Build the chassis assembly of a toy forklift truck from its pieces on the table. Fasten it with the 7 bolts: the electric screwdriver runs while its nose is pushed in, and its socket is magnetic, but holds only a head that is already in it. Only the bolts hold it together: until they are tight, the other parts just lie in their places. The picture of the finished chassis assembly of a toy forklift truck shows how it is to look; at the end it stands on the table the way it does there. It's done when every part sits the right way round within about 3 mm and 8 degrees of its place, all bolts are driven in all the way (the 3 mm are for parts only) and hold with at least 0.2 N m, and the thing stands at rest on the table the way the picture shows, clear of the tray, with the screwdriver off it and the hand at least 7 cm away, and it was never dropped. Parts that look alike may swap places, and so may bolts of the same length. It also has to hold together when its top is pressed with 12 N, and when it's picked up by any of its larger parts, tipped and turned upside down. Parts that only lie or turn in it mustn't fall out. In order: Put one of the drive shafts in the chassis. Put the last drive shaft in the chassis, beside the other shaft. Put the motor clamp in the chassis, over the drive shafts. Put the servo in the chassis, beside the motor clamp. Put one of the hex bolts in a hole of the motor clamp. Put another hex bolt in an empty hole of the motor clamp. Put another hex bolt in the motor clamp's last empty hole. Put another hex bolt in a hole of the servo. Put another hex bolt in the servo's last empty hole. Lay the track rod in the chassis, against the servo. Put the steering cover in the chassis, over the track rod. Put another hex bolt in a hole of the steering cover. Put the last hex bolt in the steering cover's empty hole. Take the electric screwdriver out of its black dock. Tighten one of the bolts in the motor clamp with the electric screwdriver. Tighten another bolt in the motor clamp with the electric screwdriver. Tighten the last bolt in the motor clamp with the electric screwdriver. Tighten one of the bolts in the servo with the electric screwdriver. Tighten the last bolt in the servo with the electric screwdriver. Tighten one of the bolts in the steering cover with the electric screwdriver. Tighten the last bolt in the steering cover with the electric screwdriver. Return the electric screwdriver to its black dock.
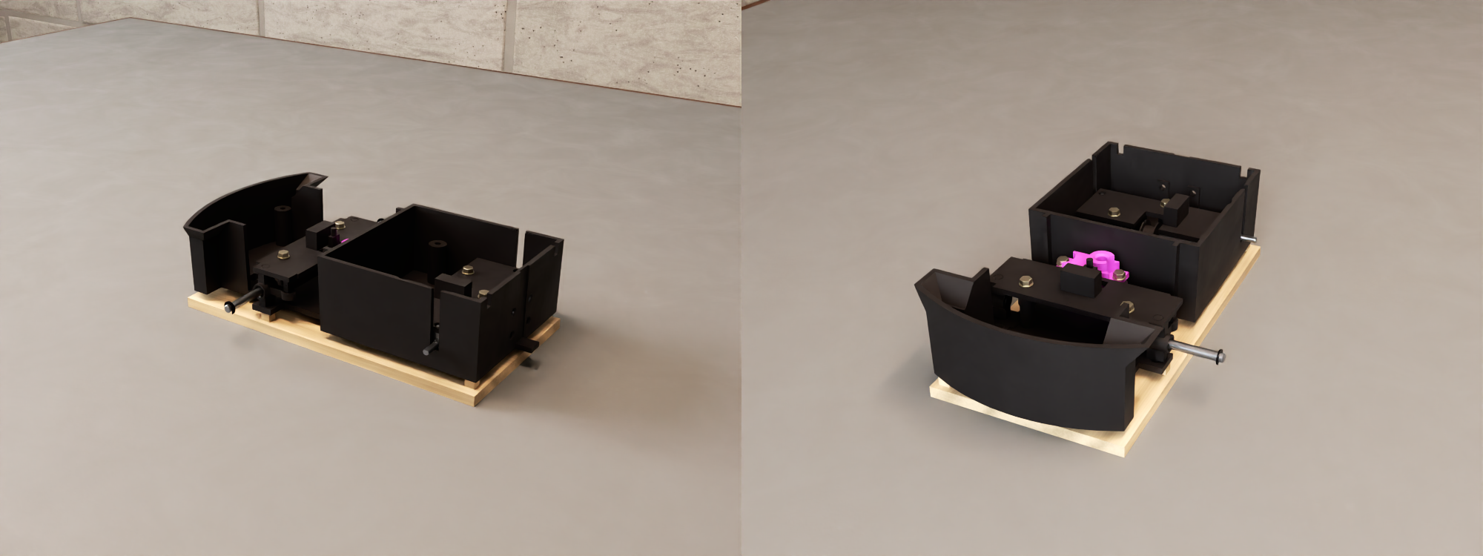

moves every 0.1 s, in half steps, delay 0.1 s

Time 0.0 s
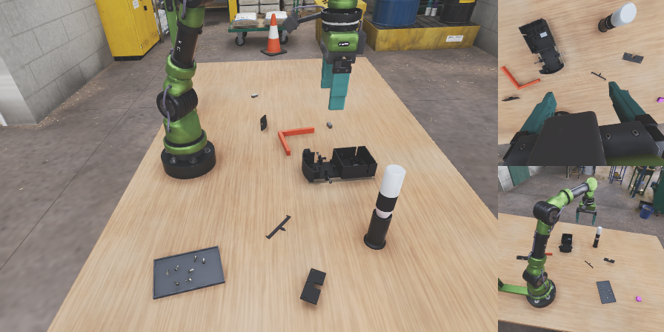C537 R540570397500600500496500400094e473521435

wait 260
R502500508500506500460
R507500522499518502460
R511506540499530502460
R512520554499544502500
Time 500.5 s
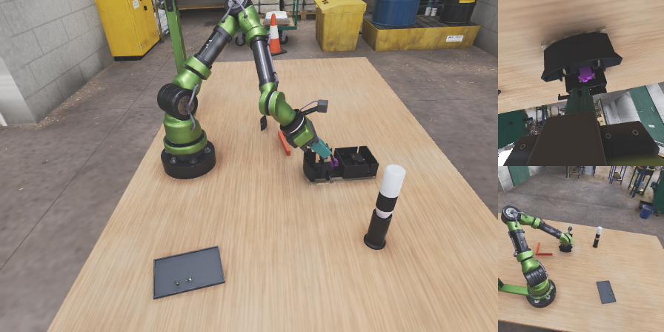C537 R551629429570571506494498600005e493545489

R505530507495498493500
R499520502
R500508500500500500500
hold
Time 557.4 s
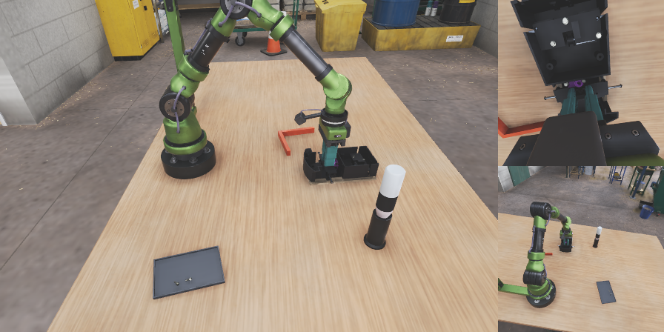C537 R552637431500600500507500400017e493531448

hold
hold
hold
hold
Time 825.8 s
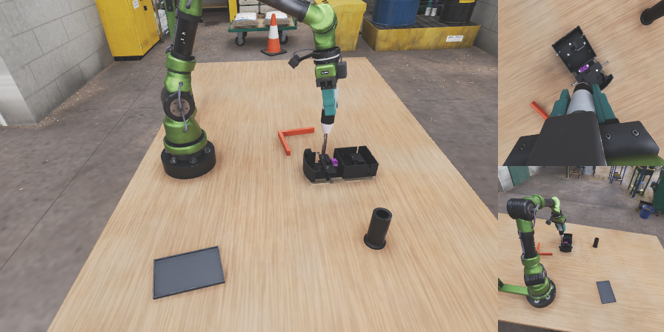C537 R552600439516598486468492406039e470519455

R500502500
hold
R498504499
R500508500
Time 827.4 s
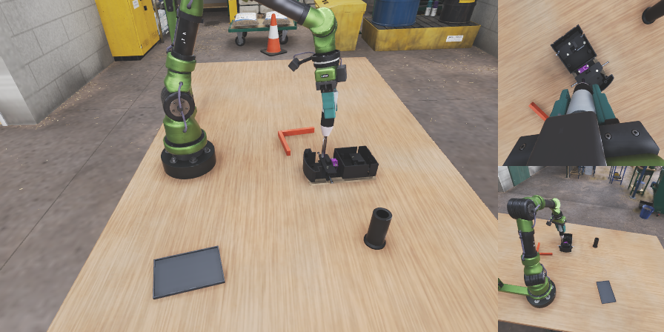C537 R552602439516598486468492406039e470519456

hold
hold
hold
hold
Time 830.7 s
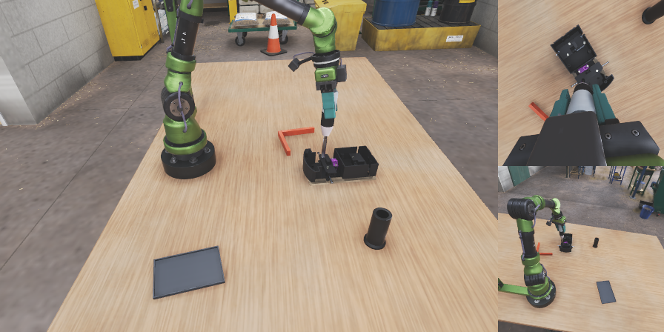C537 R552602439516598486468492406039e470519456

hold
hold
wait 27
R498506495503500499500
R496506491506500497500
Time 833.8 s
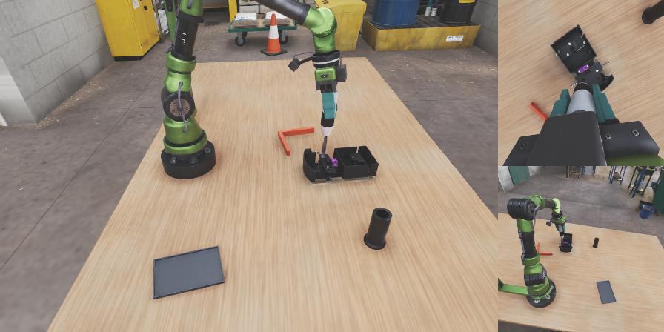C537 R552602439516598486468492406039e470519455

R496506491506500497500
R498508492506500497500
R498508492506500497500
R498506492506500497500
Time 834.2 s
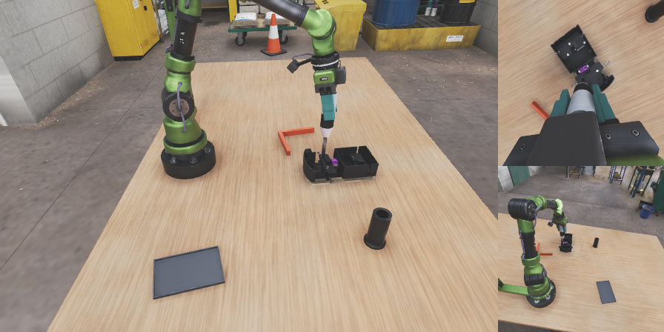C537 R551603437519598492468498405039e469518454

R497506496
hold
hold
hold
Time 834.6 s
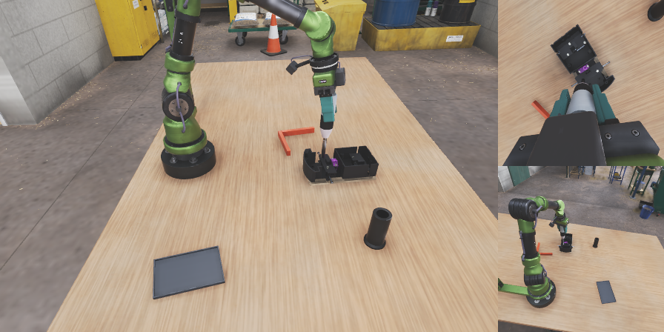C537 R551603436519598494468500405039e469518453

R500508500
hold
hold
hold
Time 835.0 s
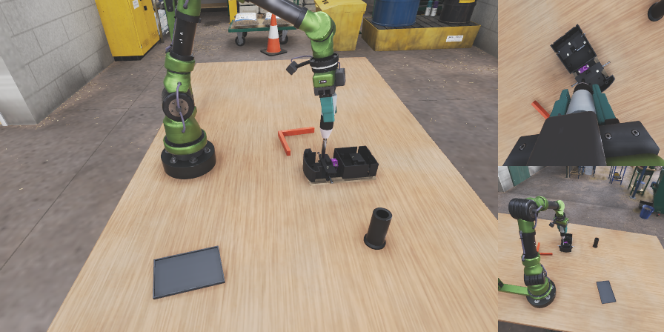C537 R551603436519598494468500405039e469518453

R500508500
hold
hold
hold
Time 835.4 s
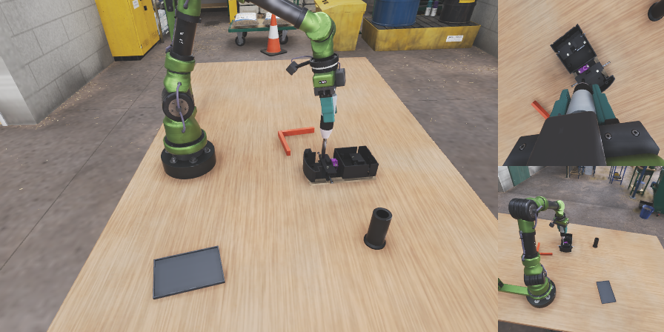C537 R551603436519598494468500405039e469518453

hold
hold
hold
hold
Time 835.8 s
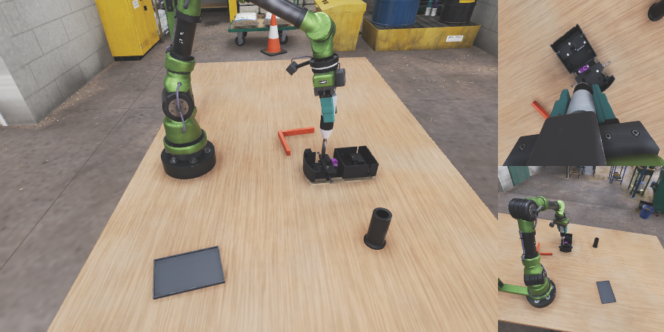C537 R551603436519598494468500405039e469518453

hold
R498508499
hold
hold
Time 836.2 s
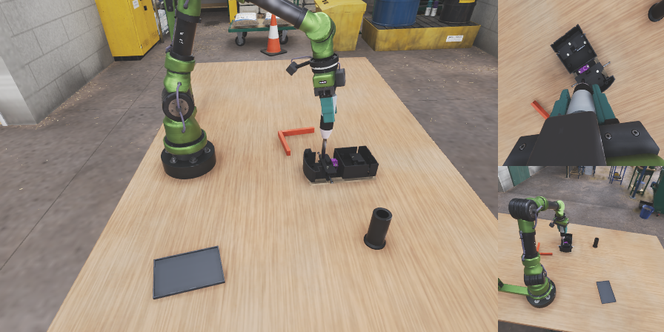C537 R551603436520598494469501405039e469518453

hold
hold
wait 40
R497508501
hold
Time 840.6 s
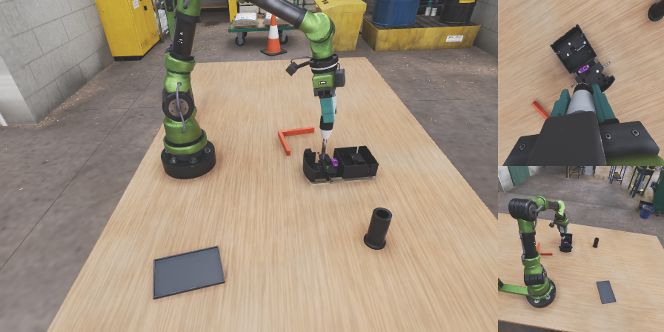C537 R551603436520598494468501405039e469518453

hold
hold
hold
hold
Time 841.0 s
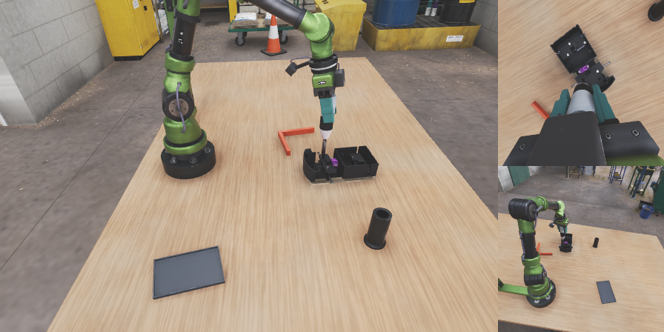C537 R551603436520598494468501405039e468518453

hold
R500502500
R498496499
R500498496505500503500
R502500488510500503500
R504502480516500504500
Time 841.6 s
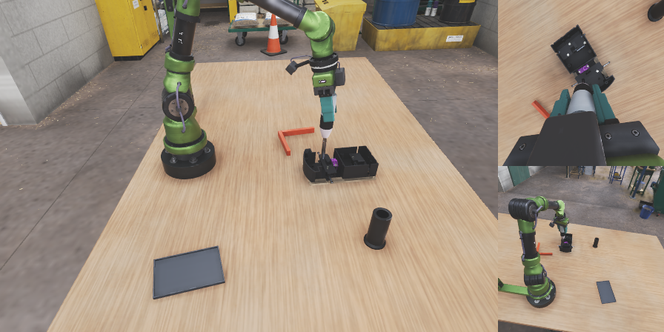C537 R551602436520598495468502405039e469518453

R506502472520500504500
R506504467524500506500
R507506465524500506500
R505508464524500506500
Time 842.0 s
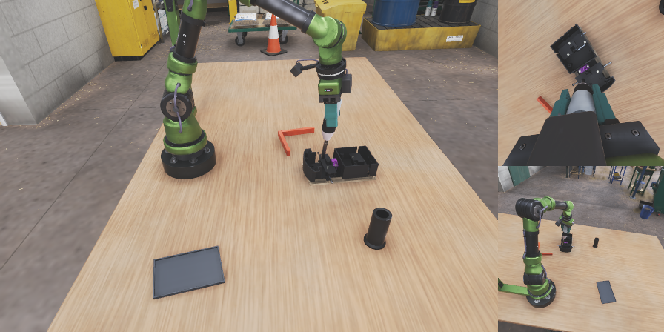C537 R553603430515598513468518407039e477521448

R505512464524500506500
R505512469522500505500
R505512473520500506500
R505510478515500506500
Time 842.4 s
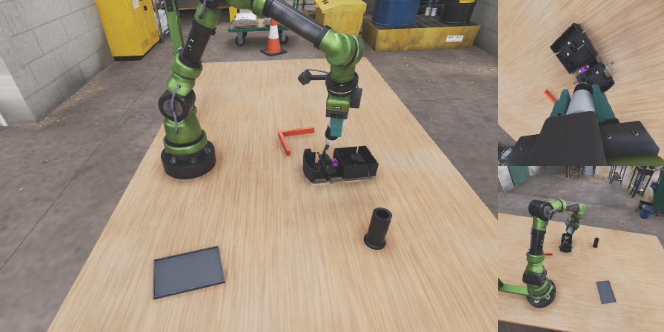C537 R554605423511594533467535412039e485526441

R502508483512500504500
R501502489
R502496496500500500500
R502492501
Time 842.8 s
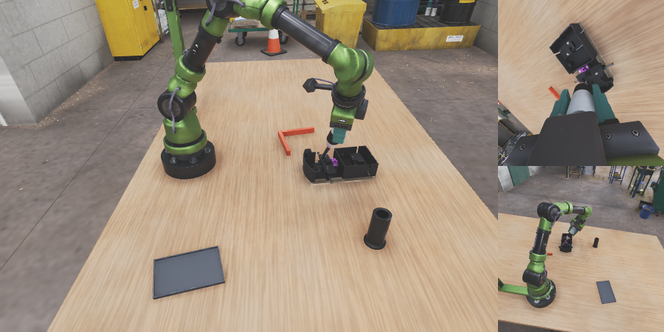C537 R554607420510591541466541416039e488529438

R501488503
R499490502
hold
hold
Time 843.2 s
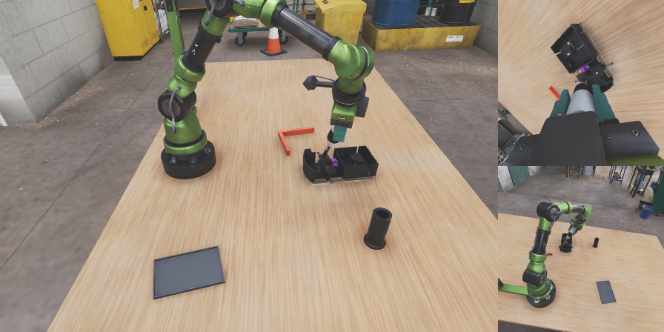C537 R554605420510591540466541415039e487528438

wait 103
R500494500
R499476502497500501500
R500458504491500500500
R500452513475500496500
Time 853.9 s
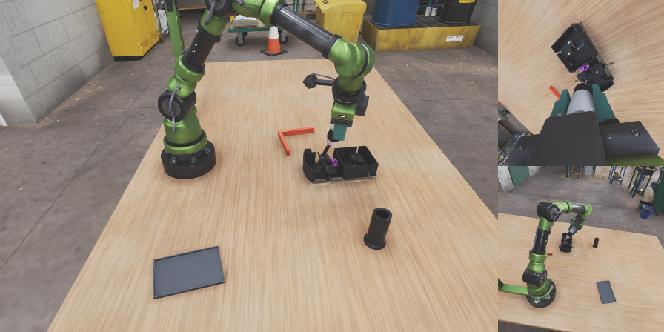C537 R554602421509592538466539415039e485527439

R498458521459498492500
R496464525448498491500
R493474521447498492500
R495486518455498494500
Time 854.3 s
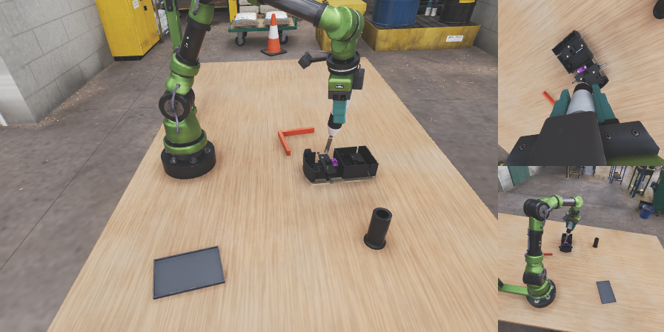C537 R554594425515599508468512406039e473520449

R497498514466500496500
R498506508479500498500
R497510505489500499500
R497508501
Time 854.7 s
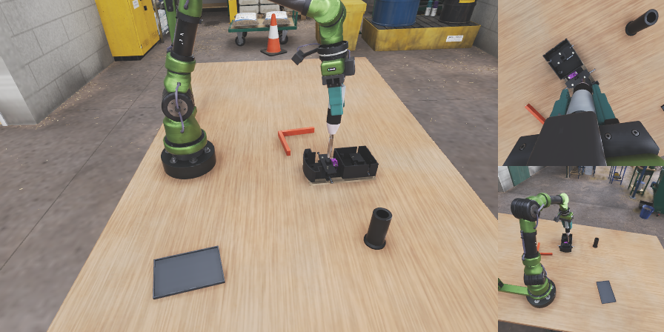C537 R553594427517597486469492405039e470519452

R499502502
R500498500
hold
hold
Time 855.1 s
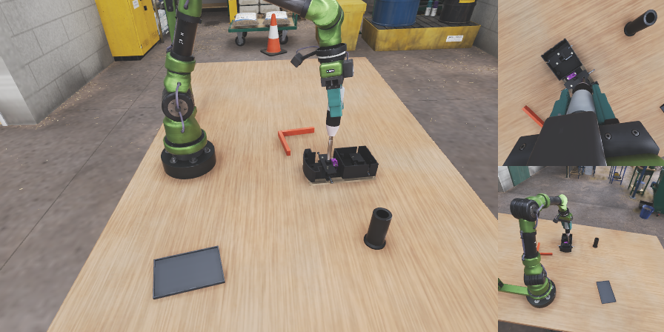C537 R553595428517597485469491405039e470519452

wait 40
R501500498
R499504497
R500510496
R500516496
R501516498
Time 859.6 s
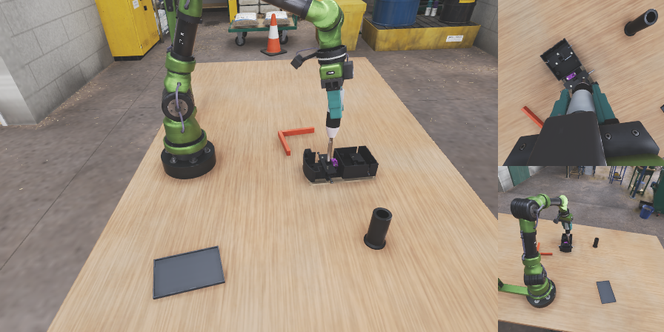C537 R553596427517597485469491405039e470519452

R500514500
R500510500
R498506499
R500504500
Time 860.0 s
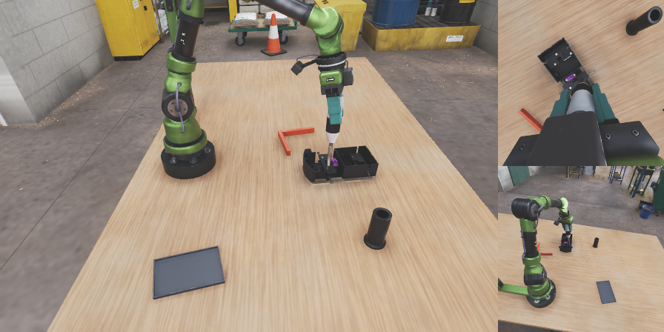C537 R553600427517597485469491405039e471519452

R500502500
R500502500
R500502500
R500506500
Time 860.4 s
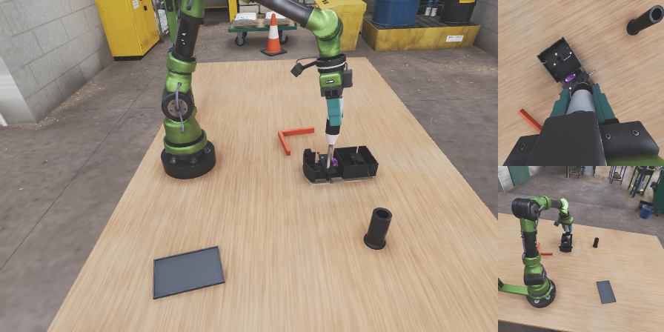C537 R553601427518597485469491405039e472519452

R498512499
R498514499
hold
R498508499
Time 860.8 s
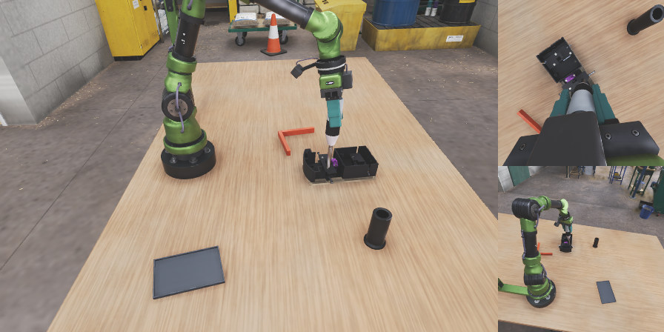C537 R553602426517597485469491405039e472519453

hold
hold
hold
hold
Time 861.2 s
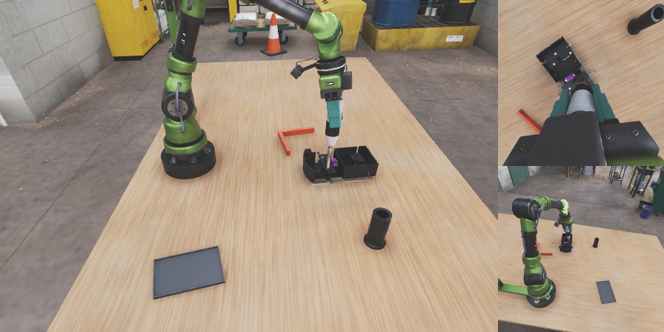C537 R553602426517597485469491405039e472519452

hold
hold
hold
hold
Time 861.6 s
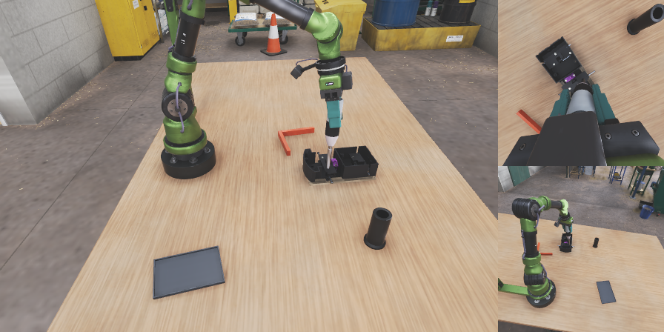C537 R553602426517597485469491405039e472519452

hold
hold
hold
hold
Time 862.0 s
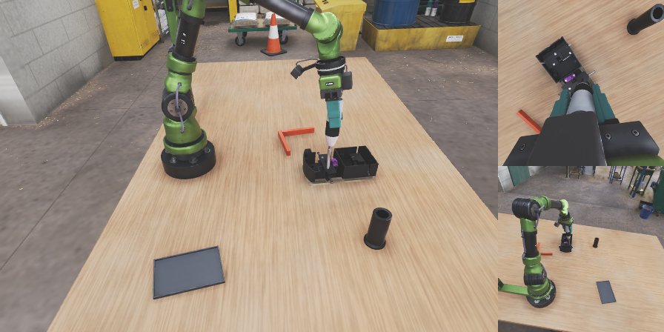C537 R553602426517597485469491405039e472519452

hold
hold
hold
hold
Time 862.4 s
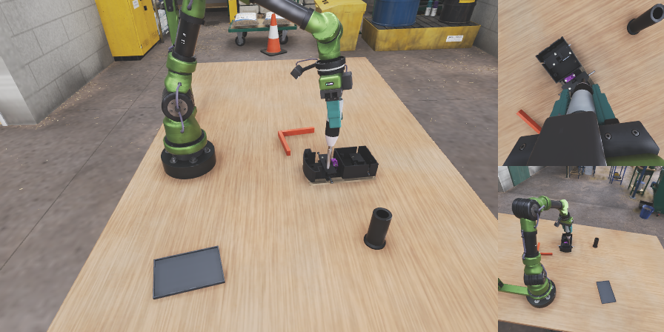C537 R553602426517597485469491405039e472519452

hold
hold
hold
hold
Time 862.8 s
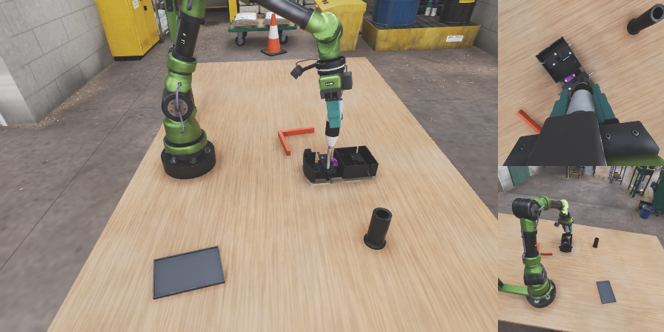C537 R553602426517597485469491405039e472519452

hold
hold
hold
hold
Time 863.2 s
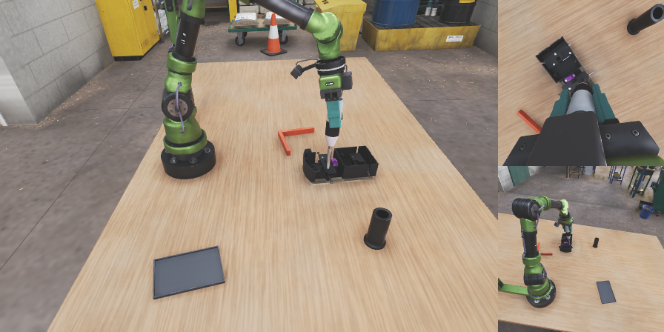C537 R553602426517597485469491405039e472519452

hold
hold
hold
hold
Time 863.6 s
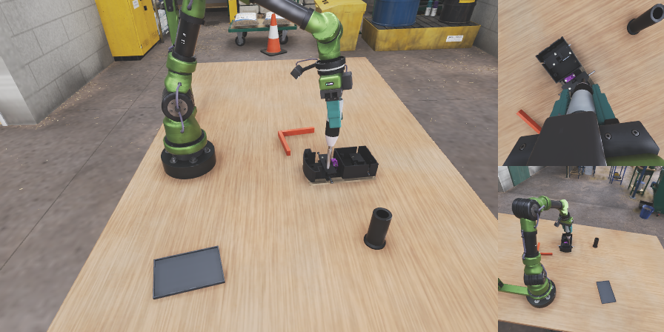C537 R553602426517597485469491405039e472519452

hold
hold
hold
hold
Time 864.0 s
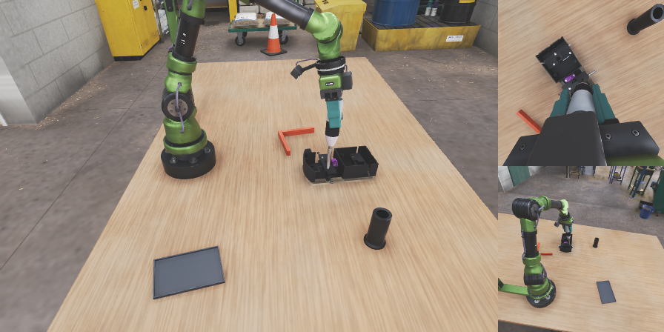C537 R553602426517597485469491405039e472519452

hold
hold
hold
hold
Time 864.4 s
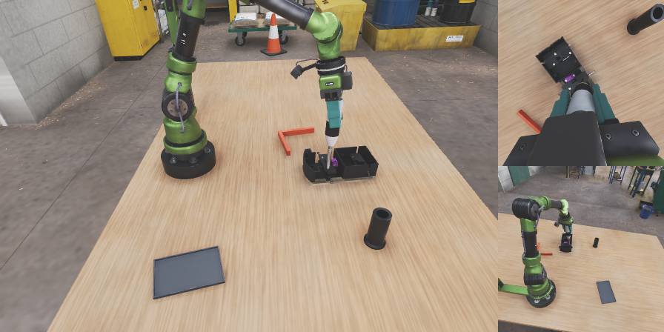C537 R553602426517597485469491405039e472519452

hold
hold
hold
hold
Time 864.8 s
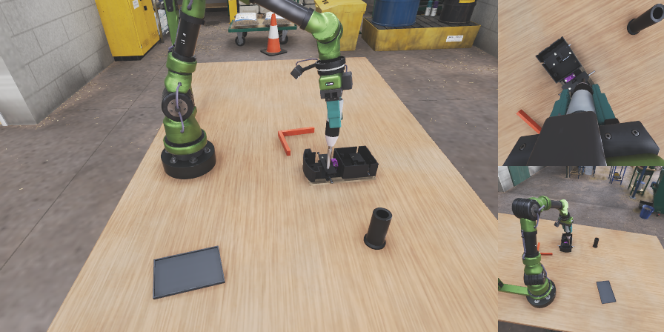C537 R553602426517597485469491405039e472519452

hold
hold
hold
hold
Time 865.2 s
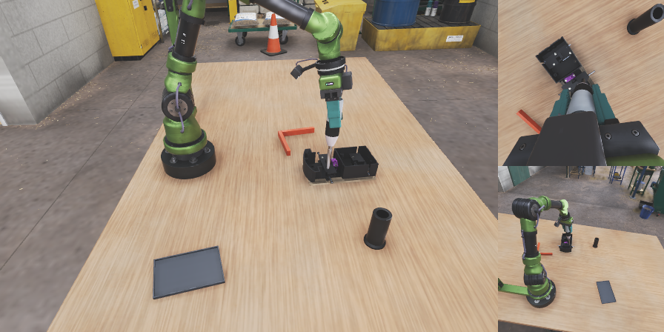C537 R553602426517597485469491405039e472519452

hold
hold
hold
hold
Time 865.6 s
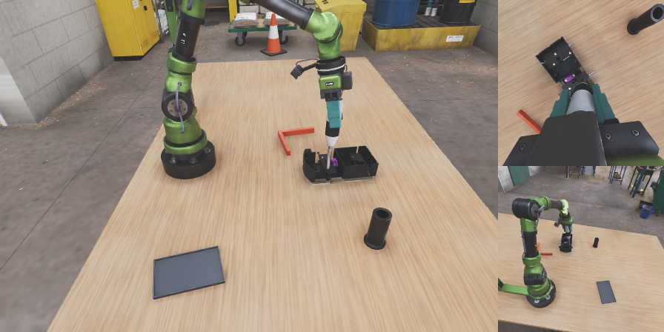C537 R553602426517597485469491405039e472519452

hold
hold
hold
hold
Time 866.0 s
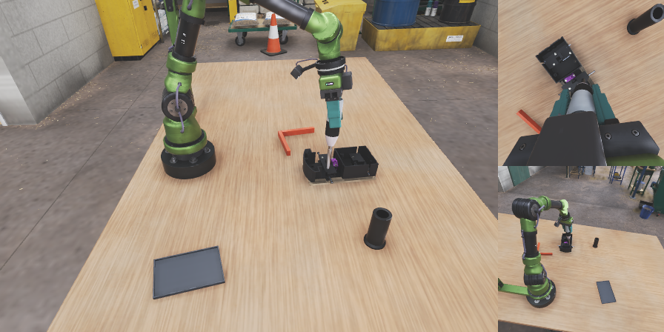C537 R553602426517597485469491405039e472519452

hold
hold
hold
hold
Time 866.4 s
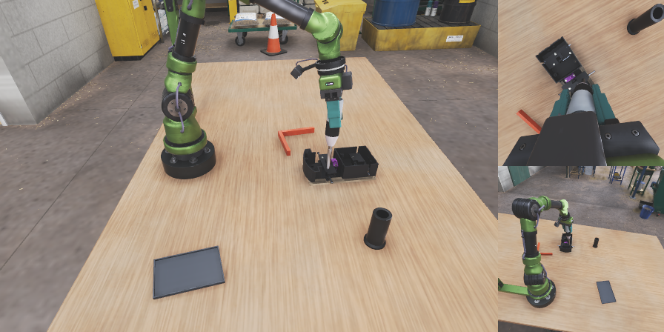C537 R553602426517597485469491405039e472519452

hold
hold
hold
hold
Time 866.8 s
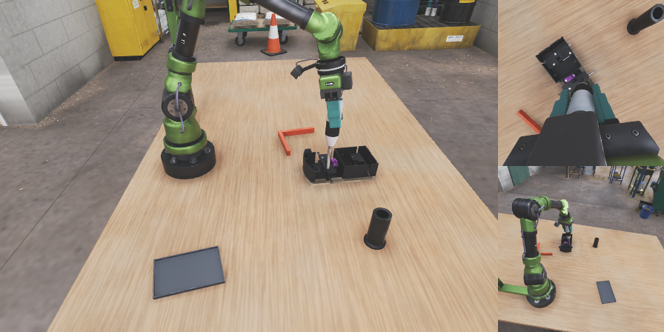C537 R553602426517597485469491405039e472519452

hold
hold
hold
hold
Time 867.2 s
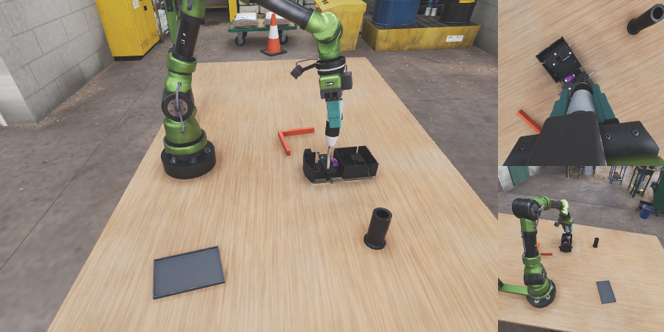C537 R553602426517597485469491405039e472519452

R499506497503500499500
R500506491505500498500
R499506488507500499500
hold
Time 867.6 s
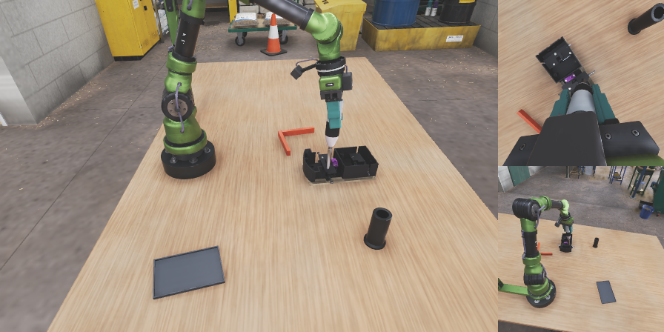C537 R553602426518598487469493405039e472519452

hold
hold
hold
hold
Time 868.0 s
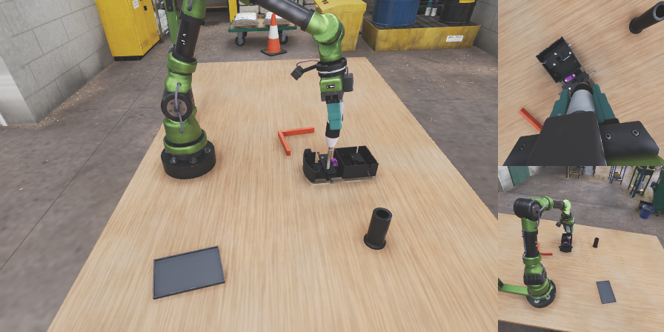C537 R553602425518598489469495405039e472520451

hold
hold
hold
hold
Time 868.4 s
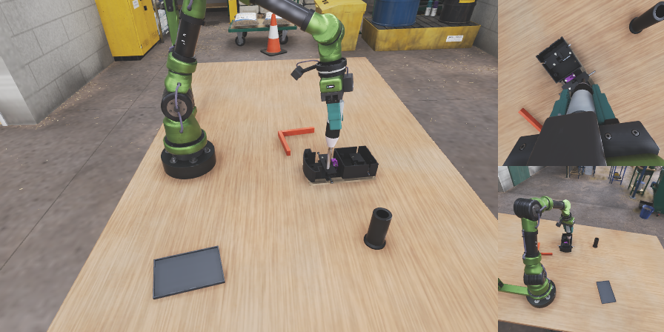C537 R553602425518598489469495405039e472520451

hold
hold
hold
hold
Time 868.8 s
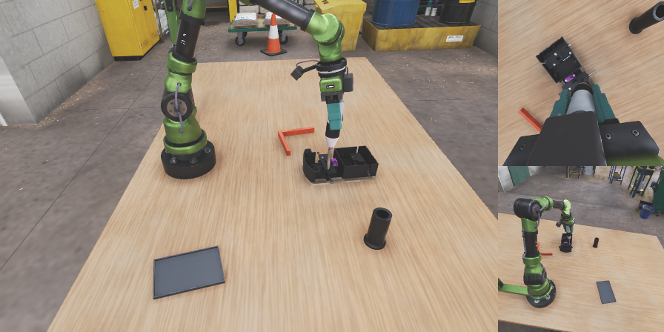C537 R553602425518598489469495405039e472520451

hold
hold
hold
hold
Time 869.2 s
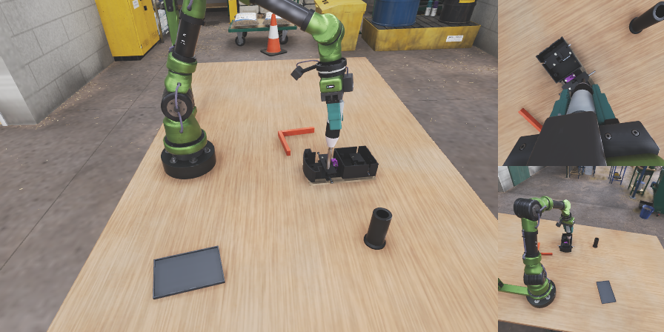C537 R553602425518598489469495405039e472520451

hold
hold
hold
hold
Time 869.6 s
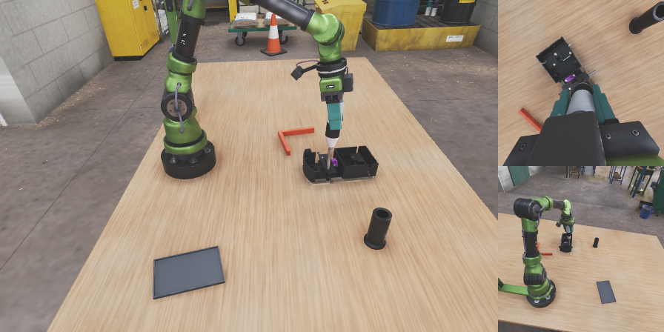C537 R553602425518598489469495405039e472520451

hold
hold
hold
hold
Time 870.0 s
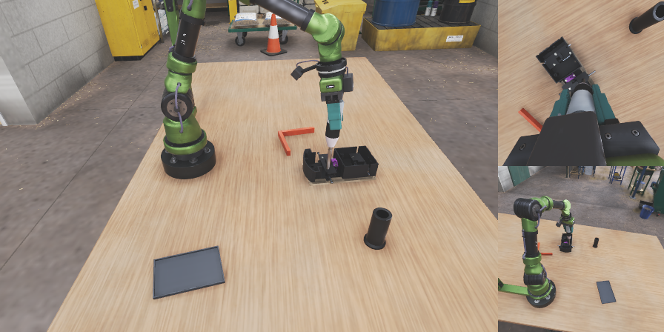C537 R553602425518598489469495405039e472520451

hold
hold
hold
hold
